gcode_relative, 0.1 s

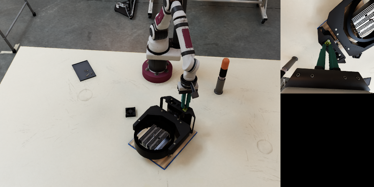R 372 141 162, 0 0 -100, 22 -98 0, 9. Camera 1338 30 1267, -68 -6 -73, -9 100 0

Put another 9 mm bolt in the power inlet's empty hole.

G91 G1 X0.0 Y0.0 Z0.0 A0.0 B0.0 C0.0 S19.6
